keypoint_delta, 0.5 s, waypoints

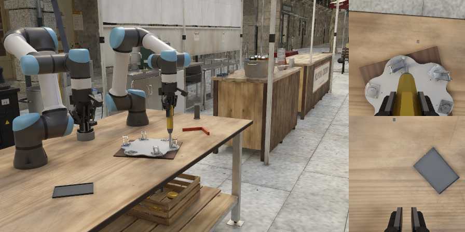R -364 344 1349, 0 100 0, -51 0 -86, 12. L -28 370 1688, 0 100 -1, -45 -1 -90, 29. Camera 576, 0 23 97, 100 2 0

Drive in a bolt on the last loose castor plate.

R500500500 L500504500506500512494500488
